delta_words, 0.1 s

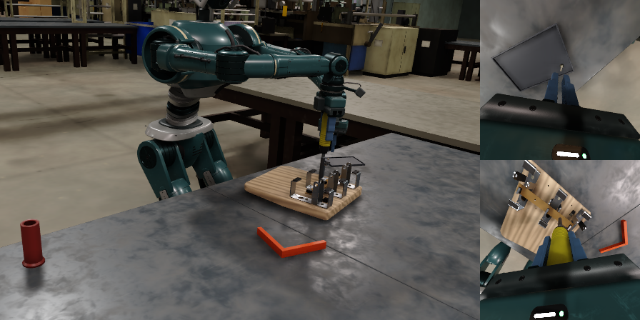R 278 365 1328, 0 100 0, 23 0 -97, 33. L 395 545 1773, 0 100 -1, -94 1 35, 9. Base. Camera 1353, 2 33 94, 100 -5 0

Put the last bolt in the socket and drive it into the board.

R left 1 up 1 tipaway 0 close 33 L left 1 down 3 tipaway 0 open 1 B500500500
